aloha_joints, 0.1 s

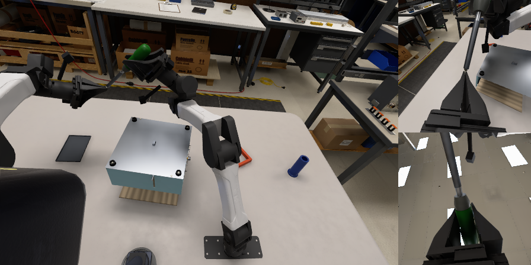R joints 28 37 71 -78 46 47, 476 81 1190, 0 79 62, -100 2 -3, 29. L joints -7 11 84 49 28 112, 479 178 1076, 38 -84 -38, -92 -28 -28, 1. Camera -126 -86 1497, 70 -11 -71, -4 -99 12
[-0.115, 0.192, 1.468, 0.857, 0.493, 1.951, 0.02, 0.487, 0.652, 1.237, -1.356, 0.801, 0.829, 0.39]

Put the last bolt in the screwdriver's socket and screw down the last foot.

[-0.112, 0.191, 1.474, 0.843, 0.493, 1.955, 0.00, 0.486, 0.652, 1.239, -1.356, 0.801, 0.828, 0.25]
